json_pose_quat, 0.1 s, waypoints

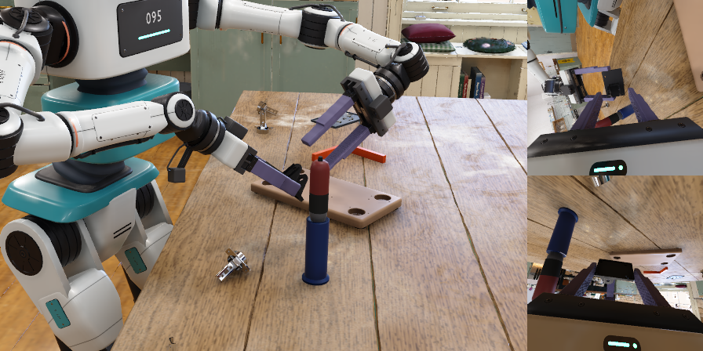R 424 -22 144, 40 70 -59, -84 53 6, 87. L 474 47 179, -41 -71 -56, 28 49 -83, 62. Base. Camera 953 -1105 619, -43 83 -36, 89 46 1
{"right": {"position": [0.424, -0.022, 0.144], "rotation": [0.381, -0.420, 0.788, 0.239], "gripper": 0.087}, "left": {"position": [0.474, 0.047, 0.179], "rotation": [0.122, -0.229, -0.854, 0.450], "gripper": 0.062}, "base": [0.000, 0.000, 0.000]}

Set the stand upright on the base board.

{"right": {"position": [0.426, -0.012, 0.144], "rotation": [0.403, -0.442, 0.767, 0.234], "gripper": 0.077}, "left": {"position": [0.471, 0.044, 0.176], "rotation": [0.119, -0.231, -0.855, 0.449]}}
